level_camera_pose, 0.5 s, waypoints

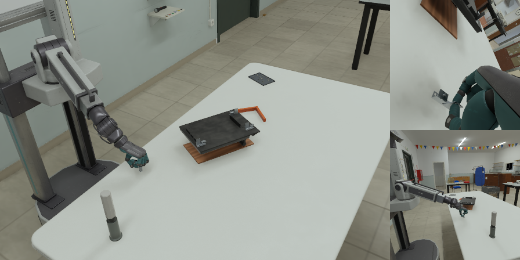R -293 1064 1255, 0 96 -27, 100 -1 -2, 0, tips 18 40 103, 20 52 103, 7 33 76, -8 29 69, -17 30 61. Base. Camera 1103, -3 57 82, 100 4 0
R427766564500596473600499498000t500500500i500500500m500500500r500500500l500500500 B500500500

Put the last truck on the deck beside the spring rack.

R444748580512596477585502552000t501504498i500497498r500500499l501500501
